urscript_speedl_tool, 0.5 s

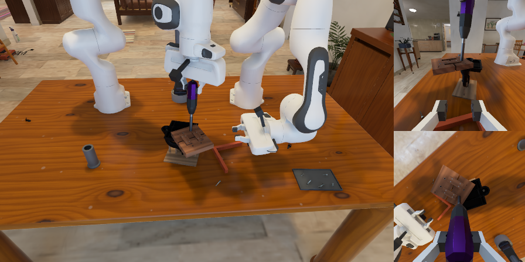R -10 356 658, -5 99 -10, -85 1 52, 32. L 152 535 650, -100 0 -7, -7 0 100, 34. Camera 669, 1 63 78, 100 -1 0

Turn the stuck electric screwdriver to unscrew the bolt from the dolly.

speedl(in_tool([0.001, 0.000, -0.001, 0.00, 0.00, 0.00]), a=5) # right
rq_move(255) # right
speedl(in_tool([0.000, 0.000, 0.000, 0.00, 0.00, 0.00]), a=5) # left
rq_move(147) # left
